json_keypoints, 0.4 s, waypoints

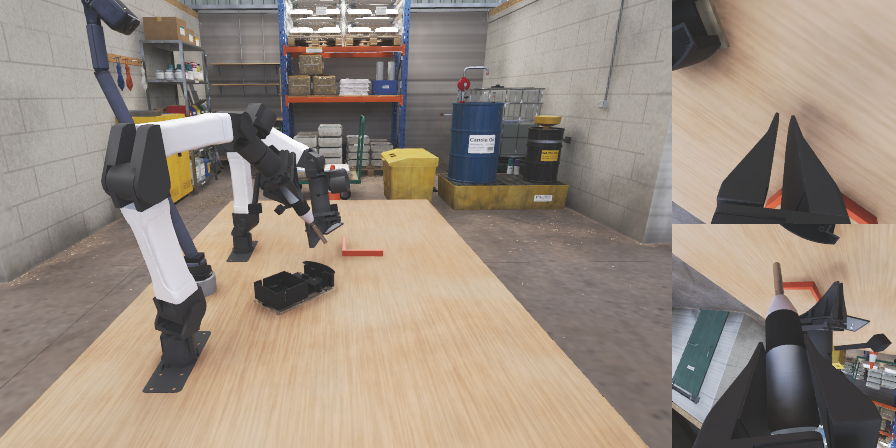R 268 -17 249, 52 54 -66, -86 32 -41, 36. L 298 174 67, 12 -29 -95, -28 91 -31, 11. Camera 368 -1014 498, 0 96 -30, 100 -1 -1
{"right": {"points": [206.5, -81.9, 328.3, 292.5, -26.0, 260.0, 244.5, -8.3, 237.1]}, "left": {"points": [283.0, 208.8, 181.2, 293.2, 188.0, 62.5, 301.8, 160.1, 72.1]}}

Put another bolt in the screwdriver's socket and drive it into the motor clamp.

{"right": {"points": [196.8, -68.0, 319.0, 283.0, 1.1, 266.7, 246.4, 12.2, 241.2]}, "left": {"points": [280.4, 275.6, 177.0, 292.4, 266.0, 57.0, 308.0, 240.3, 64.6]}}
